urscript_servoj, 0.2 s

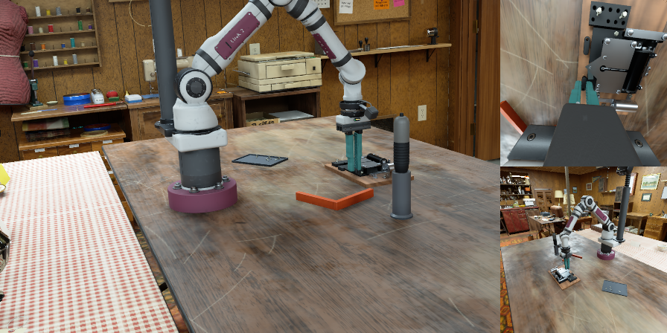R joints 3 42 103 -10 41 -105, 409 -19 38, 0 0 -100, 100 2 0, 9. Camera -315 -1402 450, 29 92 -25, 95 -32 -7
servoj([0.0480, 0.7360, 1.7906, -0.1786, 0.7144, -1.8261])
rq_move(226)

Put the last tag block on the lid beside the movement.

servoj([0.0480, 0.7409, 1.7904, -0.1770, 0.7088, -1.8246])
rq_move(235)
